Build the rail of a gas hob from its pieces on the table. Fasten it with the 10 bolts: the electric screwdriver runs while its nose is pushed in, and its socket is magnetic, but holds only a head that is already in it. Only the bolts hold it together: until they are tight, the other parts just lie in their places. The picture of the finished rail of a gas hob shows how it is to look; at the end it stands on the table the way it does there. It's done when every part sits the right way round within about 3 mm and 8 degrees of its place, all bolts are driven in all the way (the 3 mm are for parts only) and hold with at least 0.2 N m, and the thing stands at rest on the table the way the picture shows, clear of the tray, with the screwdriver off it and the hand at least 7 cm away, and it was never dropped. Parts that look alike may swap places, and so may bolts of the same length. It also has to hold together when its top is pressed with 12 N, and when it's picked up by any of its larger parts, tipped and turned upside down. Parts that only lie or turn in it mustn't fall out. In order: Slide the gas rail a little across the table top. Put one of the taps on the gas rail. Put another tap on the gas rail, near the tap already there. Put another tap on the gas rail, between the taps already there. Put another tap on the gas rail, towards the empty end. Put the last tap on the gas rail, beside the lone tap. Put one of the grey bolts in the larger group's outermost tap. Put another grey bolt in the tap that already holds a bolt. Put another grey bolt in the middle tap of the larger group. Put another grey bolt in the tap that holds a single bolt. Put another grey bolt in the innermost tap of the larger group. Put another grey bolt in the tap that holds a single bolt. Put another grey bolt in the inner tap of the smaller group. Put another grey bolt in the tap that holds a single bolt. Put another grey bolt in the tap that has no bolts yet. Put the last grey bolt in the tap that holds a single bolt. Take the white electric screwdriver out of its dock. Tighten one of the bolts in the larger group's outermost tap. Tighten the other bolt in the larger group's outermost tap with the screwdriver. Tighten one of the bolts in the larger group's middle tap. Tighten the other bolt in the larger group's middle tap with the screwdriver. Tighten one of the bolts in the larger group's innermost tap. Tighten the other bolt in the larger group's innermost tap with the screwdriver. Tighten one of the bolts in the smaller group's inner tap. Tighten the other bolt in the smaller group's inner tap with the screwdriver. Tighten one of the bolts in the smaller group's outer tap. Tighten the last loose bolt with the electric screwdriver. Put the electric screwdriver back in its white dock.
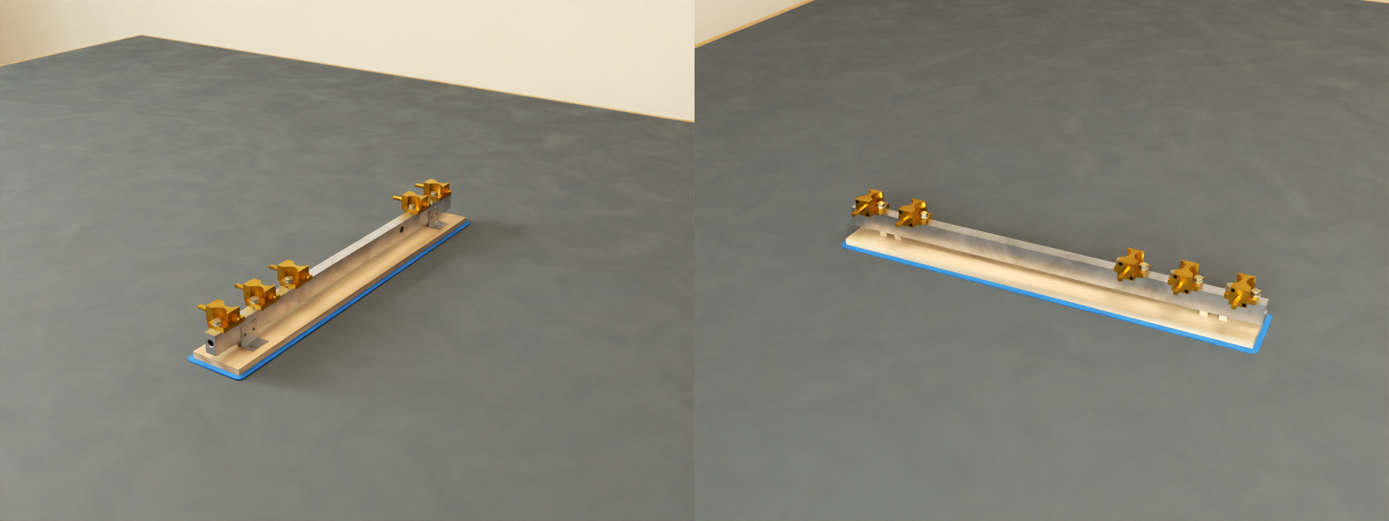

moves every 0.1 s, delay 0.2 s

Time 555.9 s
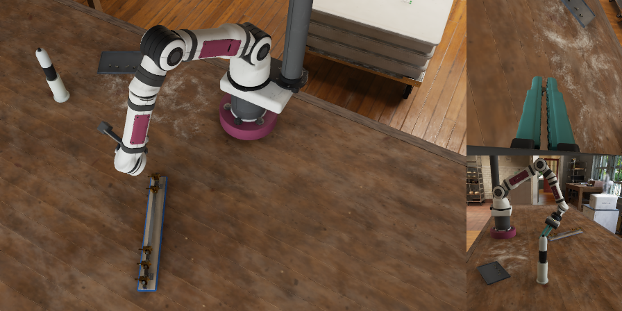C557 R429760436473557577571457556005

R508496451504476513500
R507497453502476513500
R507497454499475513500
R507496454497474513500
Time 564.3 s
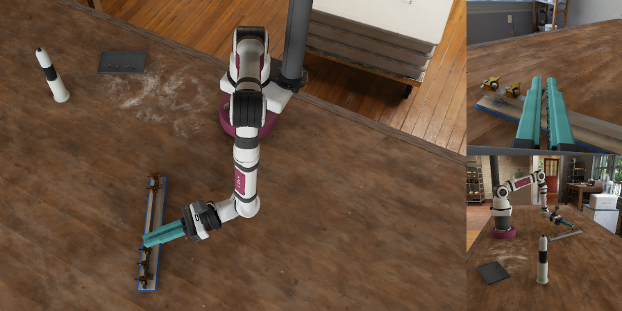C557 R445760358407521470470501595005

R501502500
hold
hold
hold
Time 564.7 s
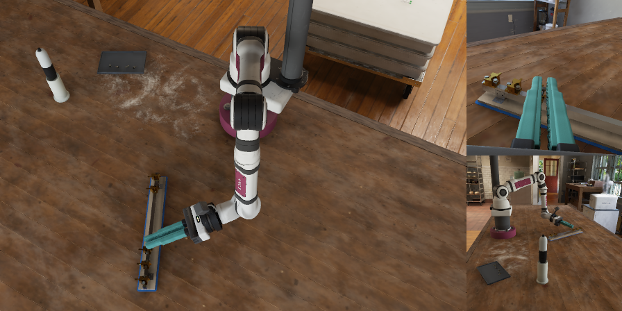C557 R446761358407521470469501595005

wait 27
R500501500500500501500
R500501500499500502500
R500501500499500502500
R500502500
R501502500
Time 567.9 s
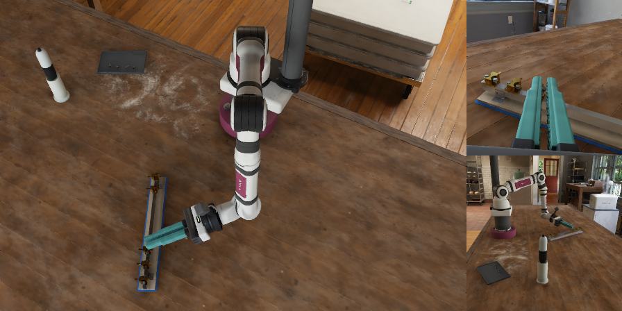C557 R446762359407519470470501595005

hold
hold
R499500500
hold
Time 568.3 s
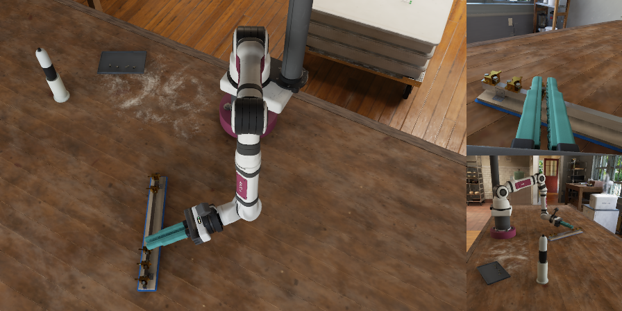C557 R446762359407519470469501595005

hold
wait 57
R500501500
hold
hold
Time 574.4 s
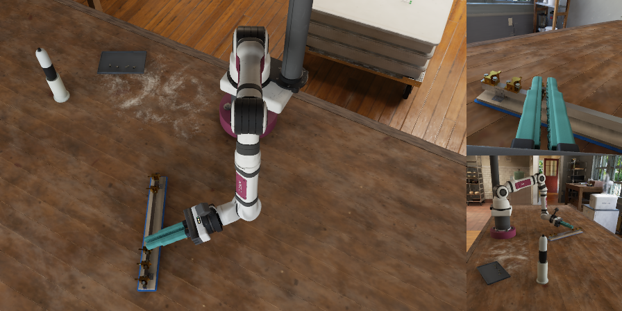C557 R446762359407519470469501595005

hold
hold
hold
hold
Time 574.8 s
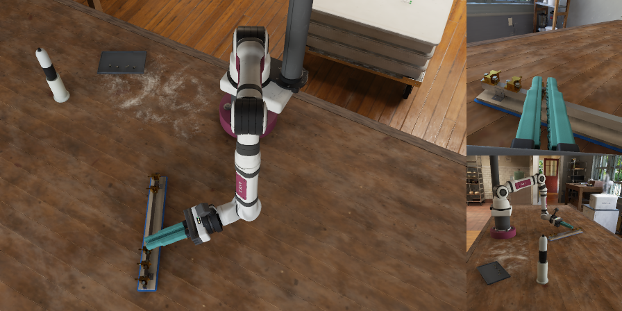C557 R446762359407519470469501595005

hold
hold
hold
R500500500500500500514
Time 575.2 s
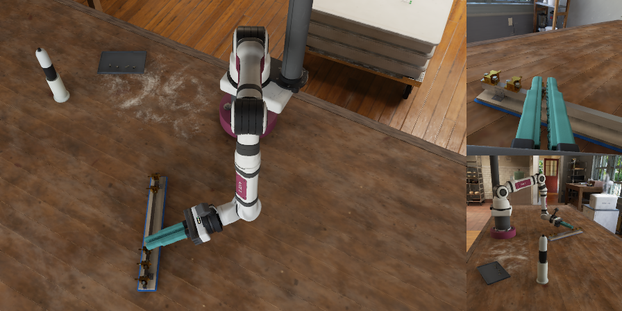C557 R446762359407519470469501595005

R500500500500500500504
hold
hold
hold
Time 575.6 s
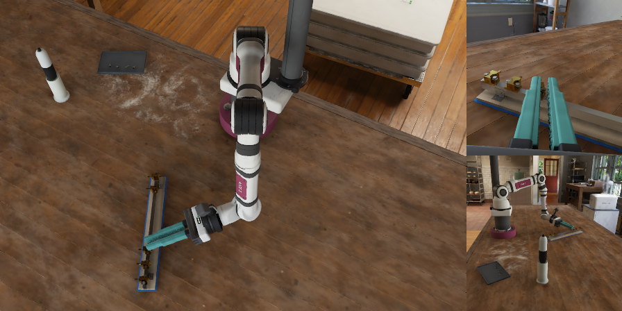C557 R446762359407519470469501595017

hold
hold
hold
hold
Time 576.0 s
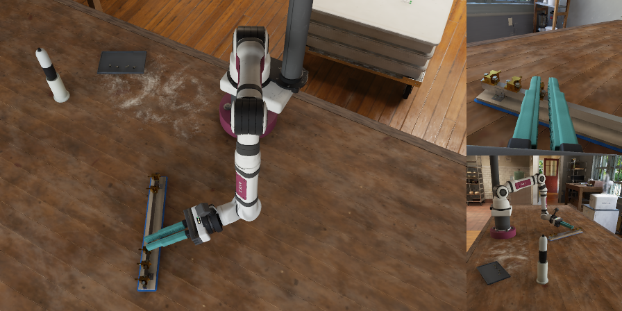C557 R446762359407519470469501595009

hold
hold
hold
hold
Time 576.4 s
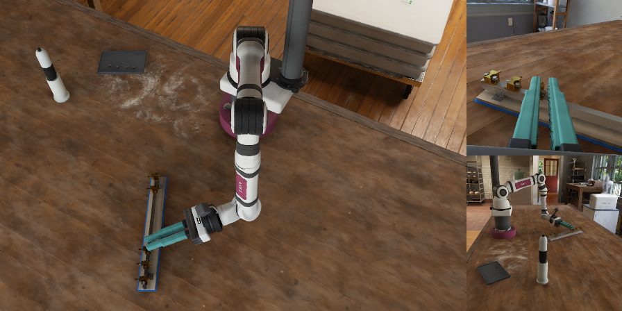C557 R446762359407519470469501595009

hold
hold
hold
hold
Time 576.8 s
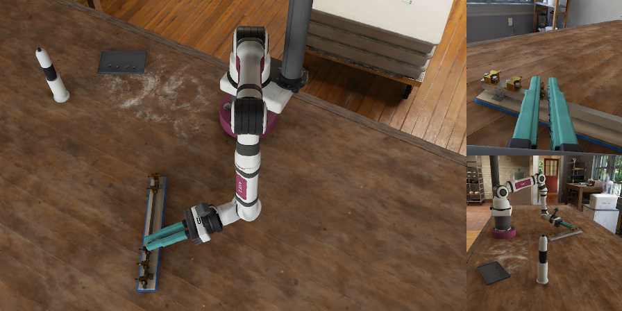C557 R446762359407519470469501595009

hold
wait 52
R500498500
R499494501500501500500
R498490506500505499500
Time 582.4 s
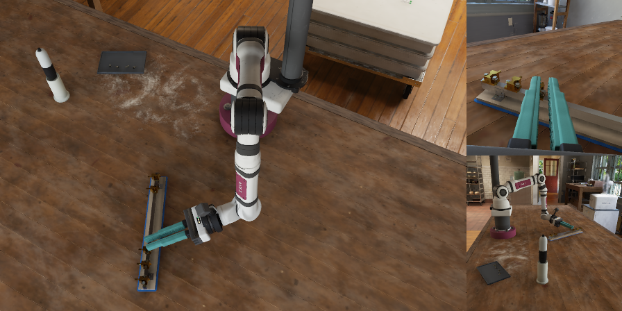C557 R446762359407519470469501595009

R497489514500510498500
R494491526500517497500
R491494537501524496500
R489498545500530494500
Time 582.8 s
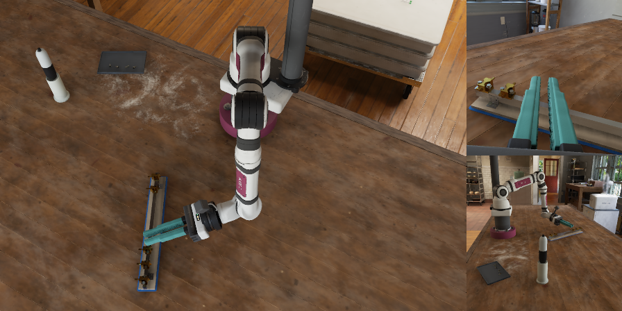C557 R444758363404521480480501598009

R489501550499532493500
R489502550498533492500
R489503550497533492500
R489504550496533492500
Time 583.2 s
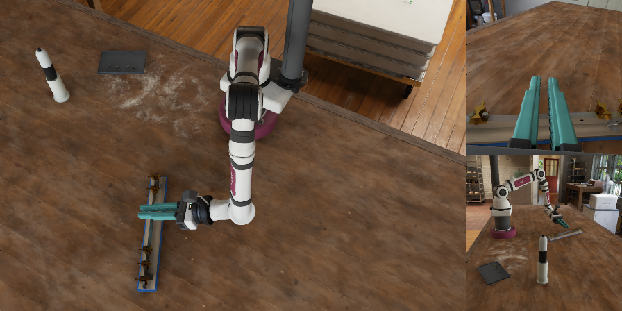C557 R439758383407530521523502597009

R489504550494533492500
R491504549493532492500
R493503548492531492500
R493502550491531493500
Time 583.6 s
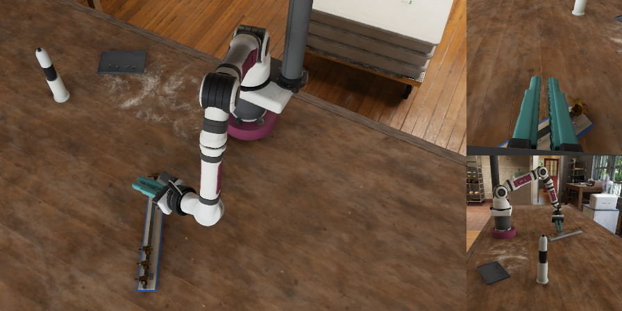C557 R434759404431544558566503575009

R492502552490531494500
R490503552489530496500
R489503550488529497500
R489502549487529498500
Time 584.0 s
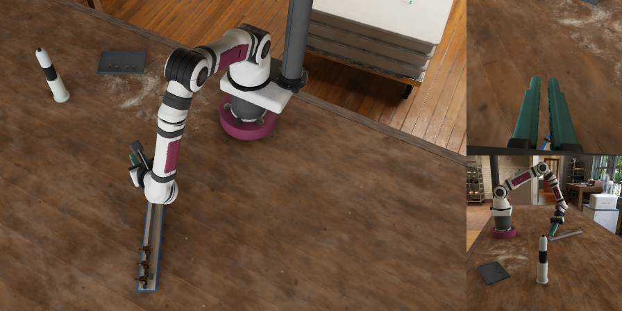C557 R431760426468559574593503538009

R489502548487529499500
R490502549487529500500
R490501549486528502500
R490501549486528504500
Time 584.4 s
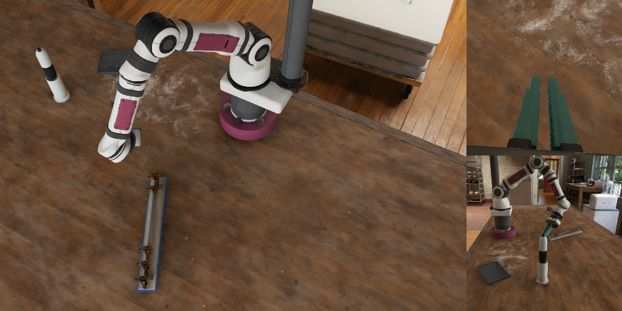C557 R425762450505576565599503489009

R490501549487528505500
R490501549487527507500
R490501549488526508500
R489502550489527510500
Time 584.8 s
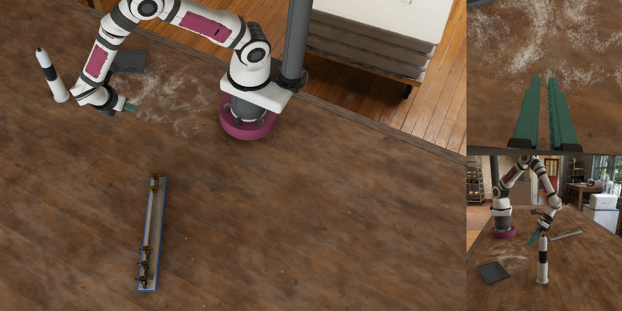C557 R422762469521587544588503453009

R488502550489527511500
R488502551490527512500
R489501545493523511500
R494500526497513507500
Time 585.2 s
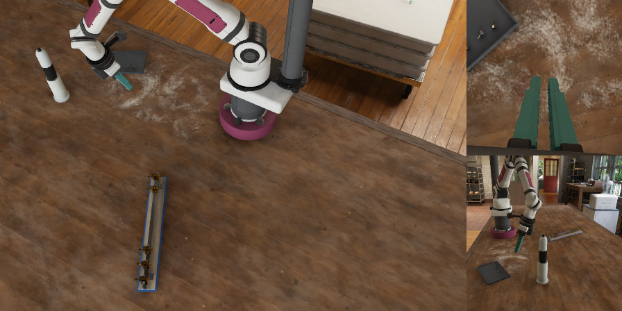C557 R417763490520596518562502421009

R498500509
hold
hold
R500500500500500500500
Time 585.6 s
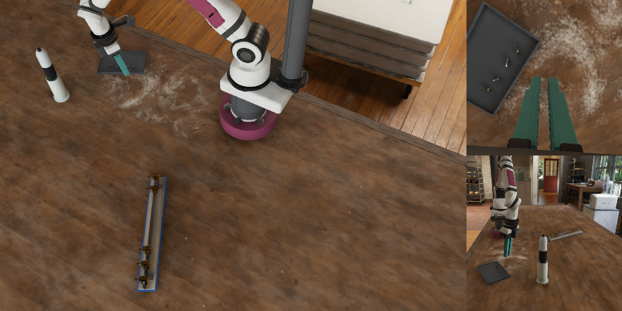C557 R415763500514599510547502412009

hold
R499501506499503502500
R496503523497512507500
R493505536495519510500
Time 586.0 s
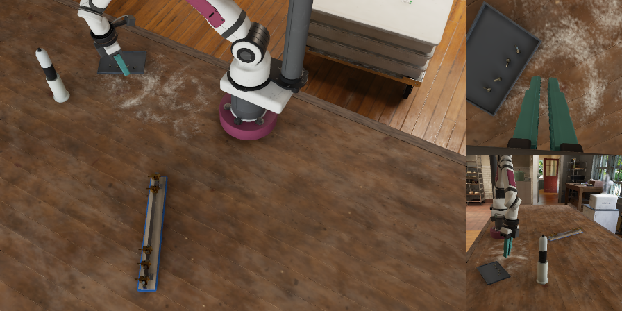C557 R415763500514599510547502412009

R494507532496517510500
R496509522498512507500
R498509512499507504500
R499506506
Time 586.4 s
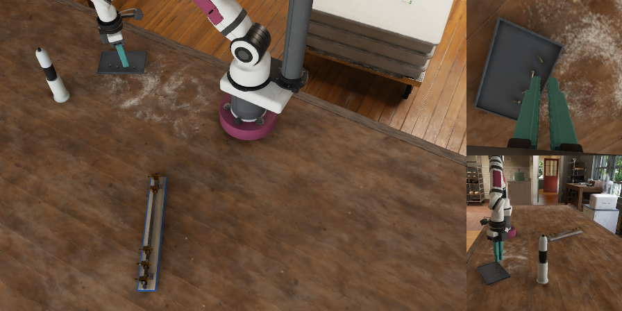C557 R412766513502600501525501403009

R500503502
hold
hold
hold
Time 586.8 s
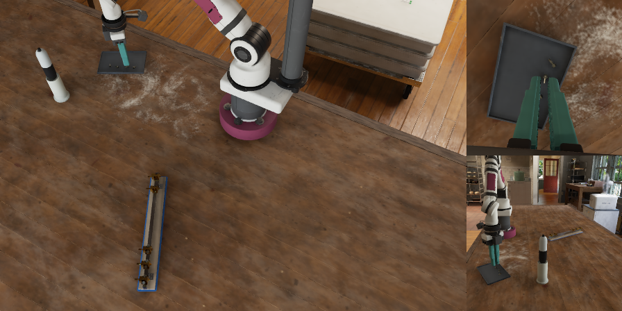C557 R412768515500600501521501402009

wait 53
R500501500
R501503499
R503505499
R503507500
R502508500500499500500
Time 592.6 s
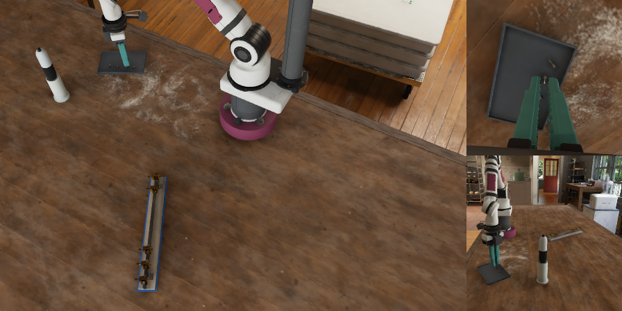C557 R412769515500600501521501402009

R501506499
R501504500
R502503501
R503502501
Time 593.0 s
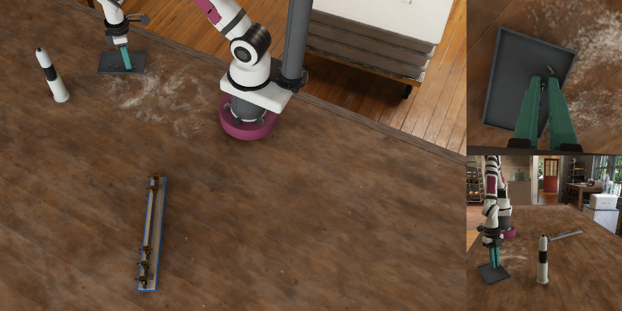C557 R413772514500600501522501403009

R503501501
hold
R501500500
hold
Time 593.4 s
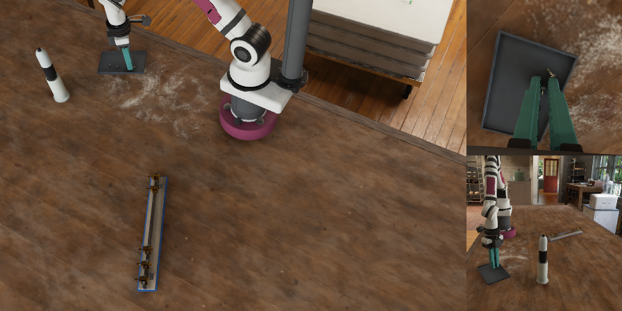C557 R414773515500600501522501403009

hold
hold
hold
hold
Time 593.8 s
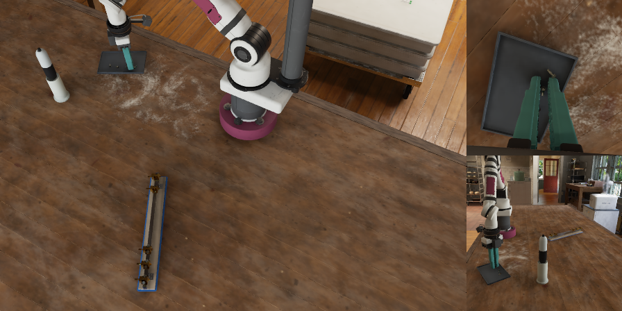C557 R415773515500600501522501403009

hold
R501500500
hold
R501500500
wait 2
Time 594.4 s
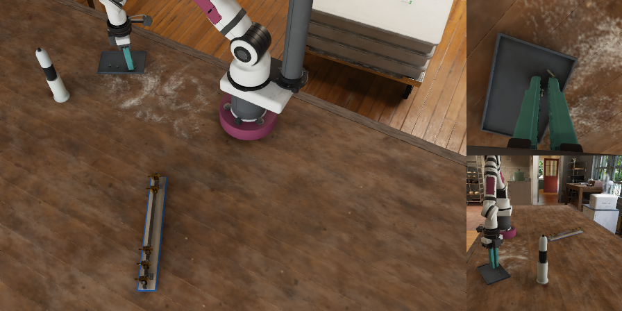C557 R415773515500600501522501403009

hold
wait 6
R499500501
hold
hold
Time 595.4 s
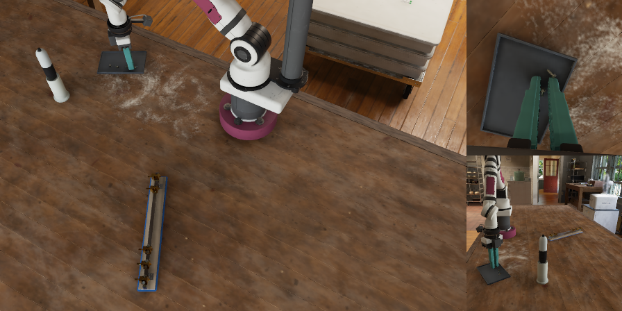C557 R415773515500600501522501403009

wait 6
R500500500500500500503
R500500500500500500503
R500500500500500500497
hold
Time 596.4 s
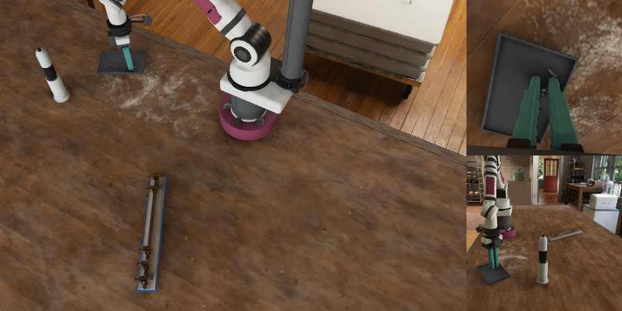C557 R415773515500600501522501403012

hold
R500500500500500500497
hold
hold
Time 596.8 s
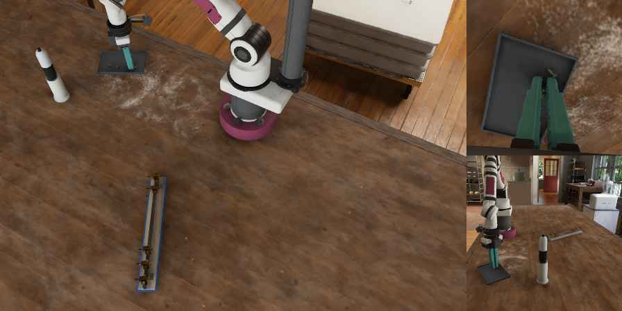C557 R415773515500600501522501403005

R500500500500500500508
hold
hold
hold
hold
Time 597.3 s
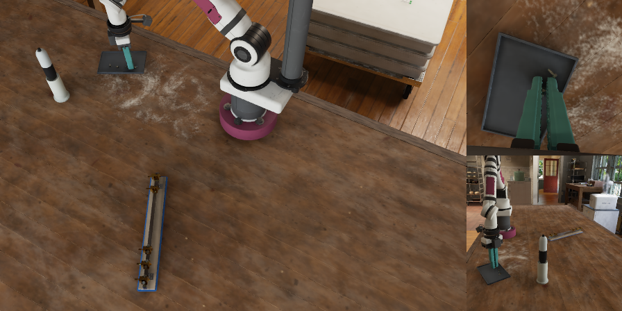C557 R415773515500600501522501403005

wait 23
R500499499
R500496499
R500492497499501499500
R502490493498501498500
R505489484496503496500
R509490473493505492500
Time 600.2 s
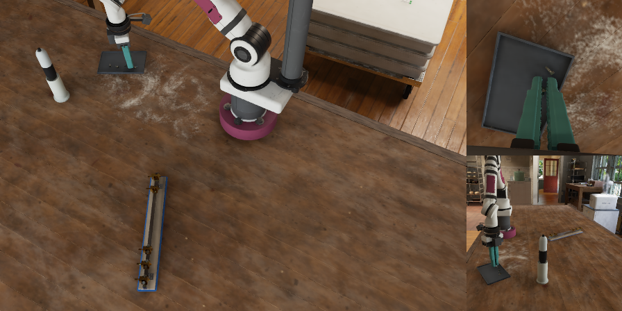C557 R415770513501600500521499402005

R512490464491506489500
R515491457490507487500
R517493453489508485500
R519494451490508484500
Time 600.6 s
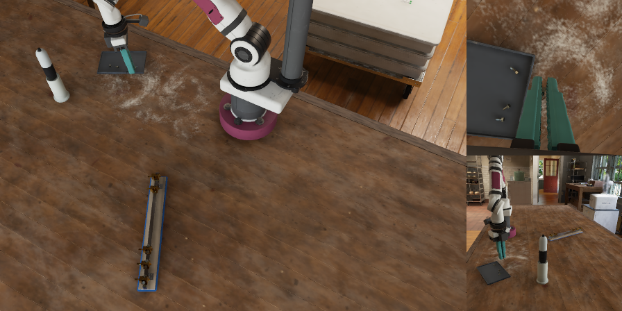C557 R420765499515598488511486402005

R519494450491508483500
R517495451491508483500
R515496452492507482500
R516496453493507482500
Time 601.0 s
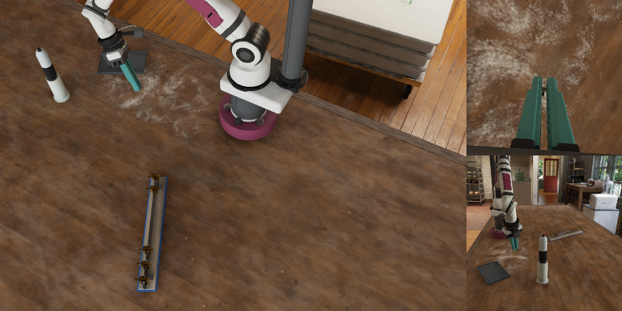C557 R428763478535590474495474404005

R518495453494507481500
R519494452494507481500
R518493452495507481500
R517493451497506480500
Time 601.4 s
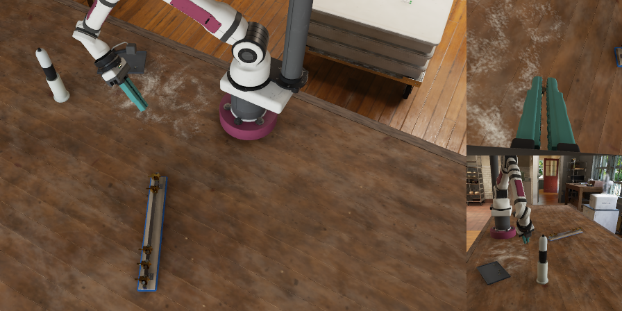C557 R435761457555575463478470407005

R517494451498506479500
R516495452498506479500
R515495453499505480500
R515495453500505480500
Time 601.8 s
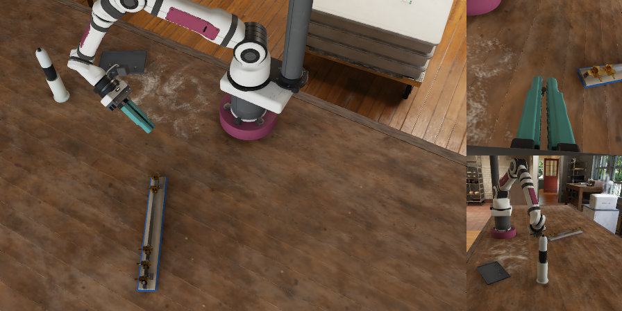C557 R443758436572554456462477410005

R516495454500505480500
R516495455501505480500
R514498462502504482500
R511502471502503487500
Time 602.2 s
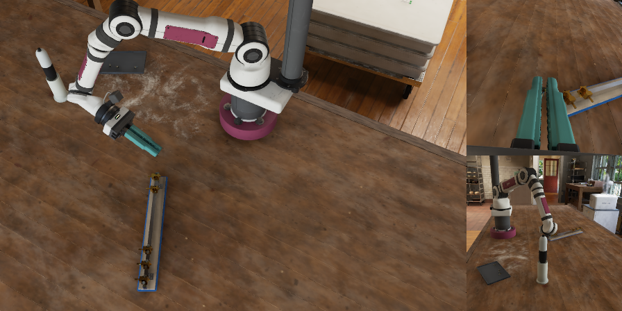C557 R450756416582532452452492412005

R507505481501502492500
R503506491500501496500
R500505497
hold
